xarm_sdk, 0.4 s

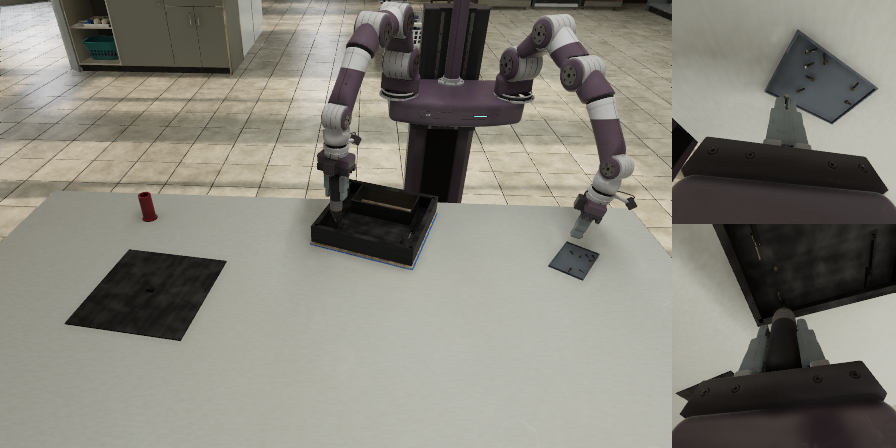R 476 -374 178, 0 0 -100, 40 91 0, 35. L 467 325 62, -5 -16 -99, 95 -30 0, 2. Base. Camera 1650 -311 877, -82 -4 -56, -6 100 0
right.set_servo_cartesian([475.7, -374.3, 177.6, 179.9, 0.0, 156.1])
right.set_gripper_position(315)
left.set_servo_cartesian([466.5, 324.7, 62.3, -179.9, 9.8, 72.3])
left.set_gripper_position(17)
base.move(0.0, 0.0, 0.0)

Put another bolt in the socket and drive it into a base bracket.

right.set_servo_cartesian([473.8, -373.3, 234.9, 180.3, 0.4, 156.1])
right.set_gripper_position(225)
left.set_servo_cartesian([465.7, 325.1, 62.5, -180.0, 9.9, 72.3])
left.set_gripper_position(2)
base.move(-0.1, 0.1, 0.0)
